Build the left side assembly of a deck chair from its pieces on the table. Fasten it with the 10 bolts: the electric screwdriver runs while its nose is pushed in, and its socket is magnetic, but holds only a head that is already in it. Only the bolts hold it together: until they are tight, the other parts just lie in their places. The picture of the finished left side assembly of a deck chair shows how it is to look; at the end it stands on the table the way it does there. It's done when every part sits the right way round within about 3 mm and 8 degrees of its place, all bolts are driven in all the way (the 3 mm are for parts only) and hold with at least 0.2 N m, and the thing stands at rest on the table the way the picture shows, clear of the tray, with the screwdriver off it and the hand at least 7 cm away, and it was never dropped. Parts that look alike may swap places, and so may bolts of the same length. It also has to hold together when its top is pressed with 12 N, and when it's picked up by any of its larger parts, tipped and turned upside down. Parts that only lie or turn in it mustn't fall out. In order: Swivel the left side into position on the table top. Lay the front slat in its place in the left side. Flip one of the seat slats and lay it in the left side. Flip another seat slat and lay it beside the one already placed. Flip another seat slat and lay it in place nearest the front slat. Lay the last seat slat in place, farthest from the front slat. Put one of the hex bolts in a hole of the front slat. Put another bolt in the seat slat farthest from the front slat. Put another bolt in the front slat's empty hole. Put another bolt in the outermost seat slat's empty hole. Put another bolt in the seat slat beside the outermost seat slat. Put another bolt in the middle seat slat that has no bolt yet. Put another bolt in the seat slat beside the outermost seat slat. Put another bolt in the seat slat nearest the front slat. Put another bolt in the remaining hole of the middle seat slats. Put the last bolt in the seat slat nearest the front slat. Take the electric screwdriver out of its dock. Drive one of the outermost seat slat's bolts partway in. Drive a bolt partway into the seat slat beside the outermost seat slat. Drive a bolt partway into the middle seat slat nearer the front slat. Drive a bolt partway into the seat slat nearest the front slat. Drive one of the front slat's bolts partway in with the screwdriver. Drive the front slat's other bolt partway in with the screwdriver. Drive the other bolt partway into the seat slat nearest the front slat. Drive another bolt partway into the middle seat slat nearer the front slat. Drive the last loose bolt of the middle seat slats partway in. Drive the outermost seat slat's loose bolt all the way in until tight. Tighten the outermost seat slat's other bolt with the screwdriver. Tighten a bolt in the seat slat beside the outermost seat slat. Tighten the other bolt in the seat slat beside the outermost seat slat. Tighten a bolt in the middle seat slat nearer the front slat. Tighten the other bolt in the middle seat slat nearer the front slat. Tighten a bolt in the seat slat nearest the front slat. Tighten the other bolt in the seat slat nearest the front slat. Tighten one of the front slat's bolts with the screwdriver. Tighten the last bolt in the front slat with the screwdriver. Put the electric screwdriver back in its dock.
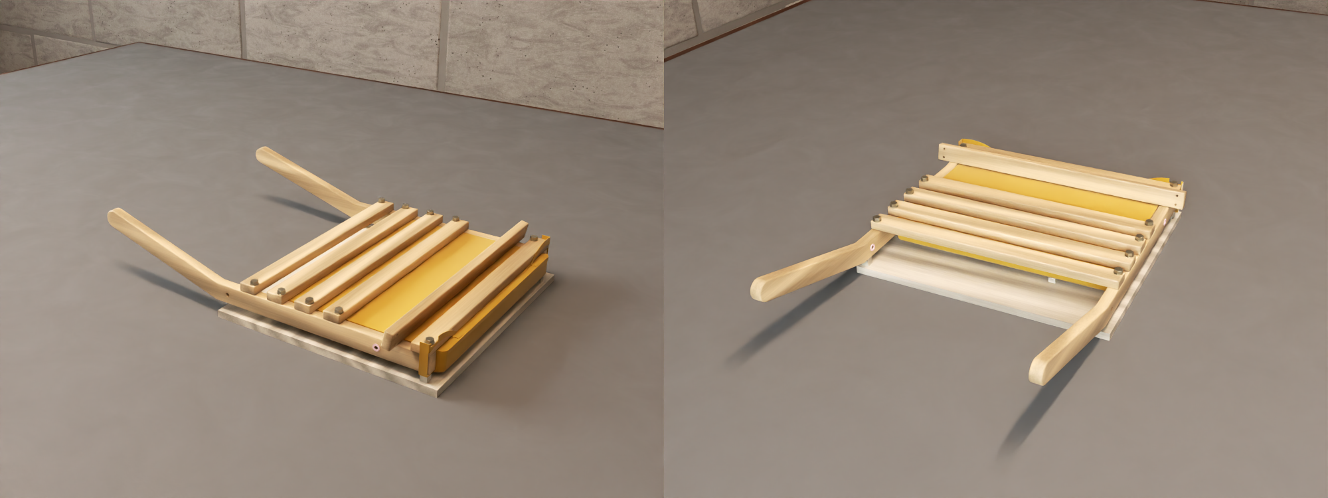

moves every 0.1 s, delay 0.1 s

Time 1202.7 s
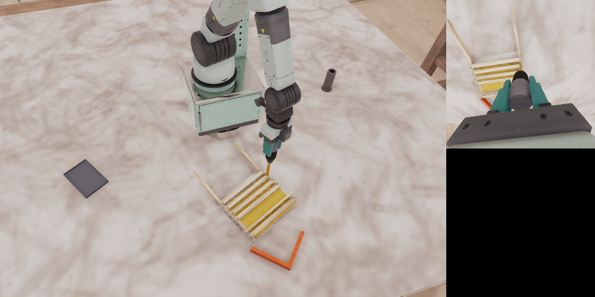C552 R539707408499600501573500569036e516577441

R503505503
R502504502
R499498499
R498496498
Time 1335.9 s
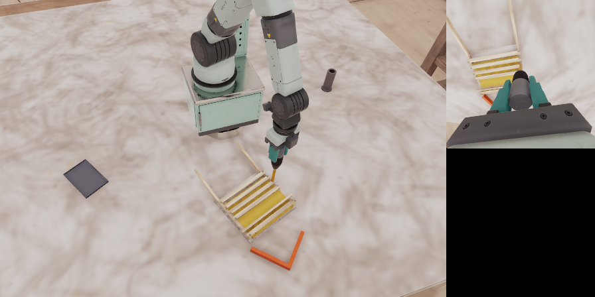C552 R543706402499600501577500563036e520579439

hold
R500499501
R498496499
hold
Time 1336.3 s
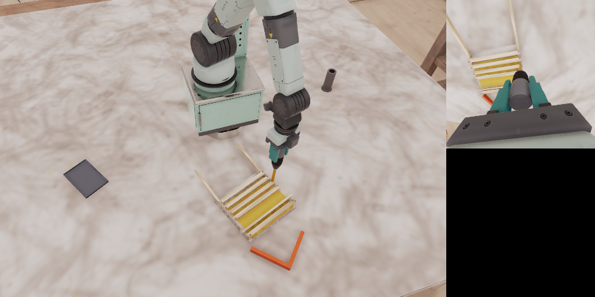C552 R543707402499600501577500564036e520579438

hold
R500498500
R500498500
hold
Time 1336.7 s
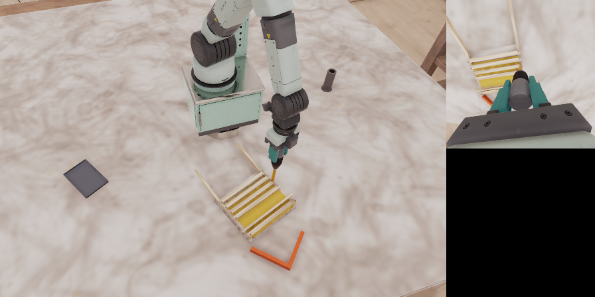C552 R543706402500600501577499564036e519579438

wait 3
R501498500
R502499501
R502503502
R502506502
R500502501
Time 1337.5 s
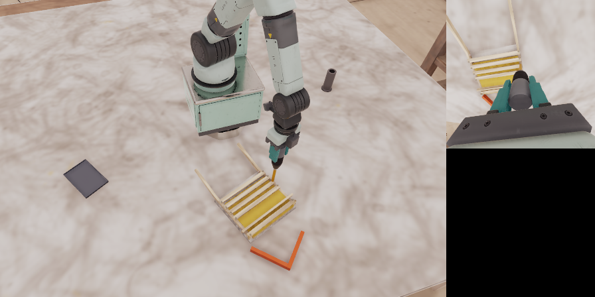C552 R544707402499600501577501563036e520579439

R498496499
R498497499
hold
hold
